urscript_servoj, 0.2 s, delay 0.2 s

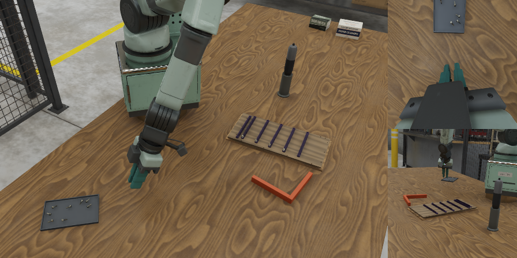R joints -24 56 -32 122 23 7 63, 398 -137 70, 5 -39 -92, -99 -15 1, 12. Camera 1068 -147 809, -74 19 -65, 24 97 1
servoj([-0.4223, 0.9727, -0.5600, 2.1259, 0.4054, 0.1146, 1.1038])
rq_move(222)

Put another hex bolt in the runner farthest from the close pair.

servoj([-0.1435, 0.9808, -0.5172, 2.0365, 0.3190, 0.0704, 0.9678])
